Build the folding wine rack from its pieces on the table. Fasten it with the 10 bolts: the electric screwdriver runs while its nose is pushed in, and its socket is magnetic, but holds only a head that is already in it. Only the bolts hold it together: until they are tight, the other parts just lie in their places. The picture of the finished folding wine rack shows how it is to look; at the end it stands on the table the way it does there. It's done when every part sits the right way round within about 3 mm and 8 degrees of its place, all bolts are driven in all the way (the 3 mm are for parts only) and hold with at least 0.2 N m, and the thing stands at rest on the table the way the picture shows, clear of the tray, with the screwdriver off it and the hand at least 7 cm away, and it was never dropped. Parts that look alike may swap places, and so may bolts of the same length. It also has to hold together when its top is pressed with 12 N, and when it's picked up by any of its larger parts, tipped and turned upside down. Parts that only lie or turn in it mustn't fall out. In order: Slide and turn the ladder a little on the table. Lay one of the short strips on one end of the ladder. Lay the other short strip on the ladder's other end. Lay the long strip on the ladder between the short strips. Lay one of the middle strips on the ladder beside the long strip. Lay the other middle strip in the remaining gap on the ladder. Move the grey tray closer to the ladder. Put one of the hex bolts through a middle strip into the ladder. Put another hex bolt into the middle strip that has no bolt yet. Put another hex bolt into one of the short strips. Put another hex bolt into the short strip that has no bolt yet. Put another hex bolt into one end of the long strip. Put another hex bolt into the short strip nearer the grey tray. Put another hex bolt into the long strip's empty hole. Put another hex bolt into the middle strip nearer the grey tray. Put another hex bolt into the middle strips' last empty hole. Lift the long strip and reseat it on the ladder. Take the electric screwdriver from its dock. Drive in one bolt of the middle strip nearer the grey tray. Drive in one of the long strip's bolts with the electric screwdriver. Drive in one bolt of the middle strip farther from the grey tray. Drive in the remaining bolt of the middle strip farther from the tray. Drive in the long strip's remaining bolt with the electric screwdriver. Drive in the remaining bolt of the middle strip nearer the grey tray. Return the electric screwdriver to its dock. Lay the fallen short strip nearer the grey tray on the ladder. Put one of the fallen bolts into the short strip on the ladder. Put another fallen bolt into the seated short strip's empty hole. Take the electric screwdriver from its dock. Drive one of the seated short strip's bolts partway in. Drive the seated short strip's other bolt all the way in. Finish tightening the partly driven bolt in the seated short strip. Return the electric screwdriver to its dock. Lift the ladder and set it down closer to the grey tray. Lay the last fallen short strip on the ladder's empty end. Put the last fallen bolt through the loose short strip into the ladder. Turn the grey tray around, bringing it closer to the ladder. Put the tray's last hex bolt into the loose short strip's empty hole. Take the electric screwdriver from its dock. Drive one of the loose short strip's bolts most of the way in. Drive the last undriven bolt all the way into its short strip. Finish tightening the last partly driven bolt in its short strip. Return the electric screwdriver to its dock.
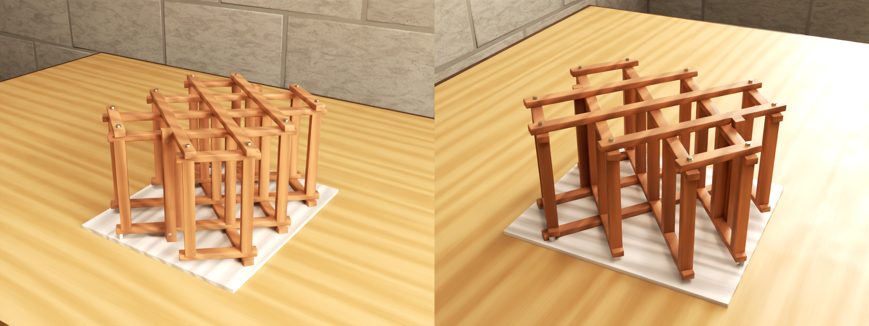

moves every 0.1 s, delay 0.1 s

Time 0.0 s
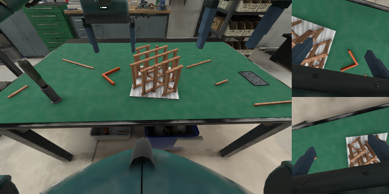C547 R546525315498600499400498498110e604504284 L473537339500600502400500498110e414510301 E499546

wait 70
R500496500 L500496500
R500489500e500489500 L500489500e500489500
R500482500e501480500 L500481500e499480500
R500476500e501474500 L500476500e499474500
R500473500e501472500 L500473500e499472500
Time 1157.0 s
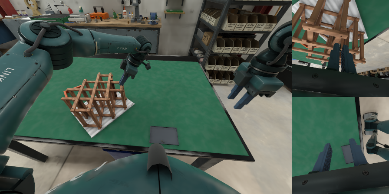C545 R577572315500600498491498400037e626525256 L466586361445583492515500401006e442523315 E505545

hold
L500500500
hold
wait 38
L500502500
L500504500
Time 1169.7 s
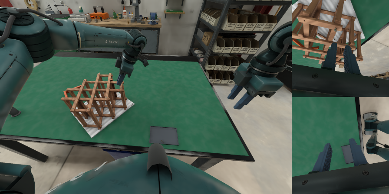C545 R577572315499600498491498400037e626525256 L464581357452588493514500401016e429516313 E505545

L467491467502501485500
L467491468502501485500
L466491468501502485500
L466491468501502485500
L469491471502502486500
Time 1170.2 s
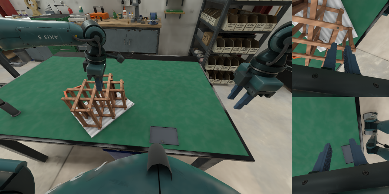C545 R577572315499600498491498400037e626525256 L447576341478598497511500401016e394514297 E505545

L475492476501501489500
L484495484500501493500
L491498491500500496500
hold
hold
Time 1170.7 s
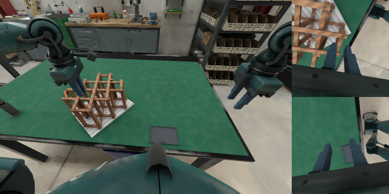C545 R577572315499600498491498400037e626525256 L434572328499600500508501400016e376521279 E505545

hold
L500500500
hold
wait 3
B501500504
B502502514
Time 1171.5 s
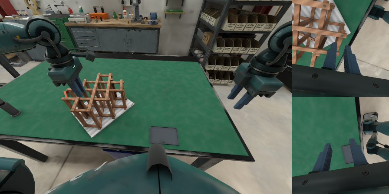C545 R577572315500600498491498400037e626525256 L433572328499600500508500400016e376521279 E505545

B503503526
B505504537
B507505547
B508507557
B508508565
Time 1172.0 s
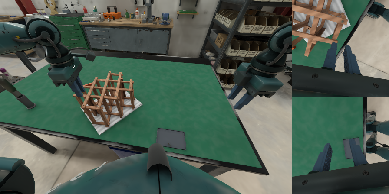C545 R577572315500600498491498400037e625525260 L433572328499600500508500400016e375521277 E505545

B509509571
B510509575
B511509578
B510509579
B510509580
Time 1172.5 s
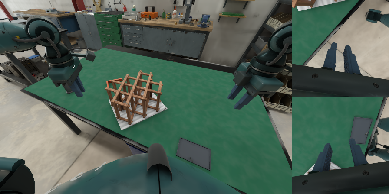C545 R577572315500600497491497400037e626525256 L433572328499600500508500400016e376521279 E505545

B510509578
B510509573
B509508566
B508507560
B507506551
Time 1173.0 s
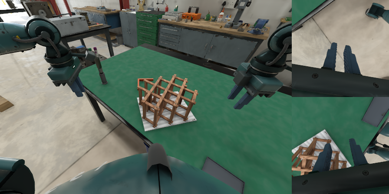C545 R577572315500600497491497400037e626525256 L433572328499600500508500400016e376521279 E505545

B505505542
B504503530
B502502518
hold
hold
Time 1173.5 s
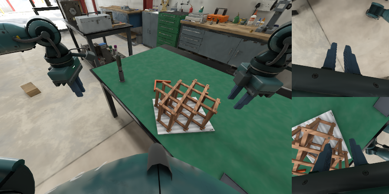C545 R577572315500600497491497400037e626525256 L433572328499600500508500400016e376521279 E505545

hold
hold
hold
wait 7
E498500
E482500
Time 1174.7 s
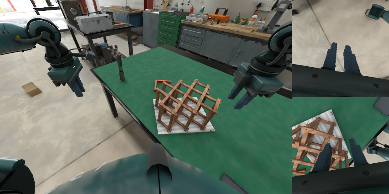C545 R577572315500600498491498400037e626525256 L433572328499600500508500400016e376521279 E505545

E452500
E419500
E394500
E386500
E398500
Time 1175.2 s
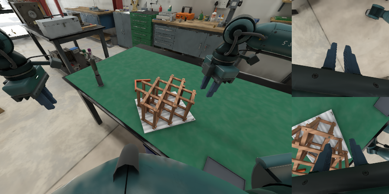C545 R557572330500600498512498401037e617525283 L414572313499600500529500404016e368521253 E493545

E427500
hold
hold
hold
hold
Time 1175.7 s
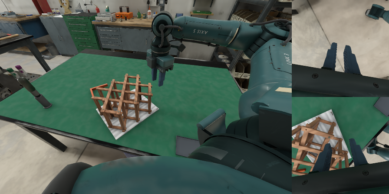C545 R509572346501600498553498415037e583525328 L386572270499600499567500426016e370521196 E468545

hold
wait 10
R500500500500499500480
R501501501499497501500
R502504503498492502500
R503507505498485503500
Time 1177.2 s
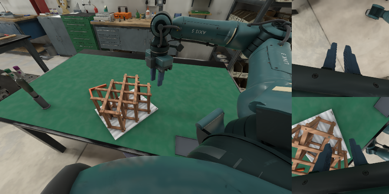C545 R509573346500600497556497417037e583525329 L386572269499600500567500426016e371521195 E467545

R504509507497479504500
R505511508496475505500
R506512509496473506500
R506512509497473507500
R505511509498473507500
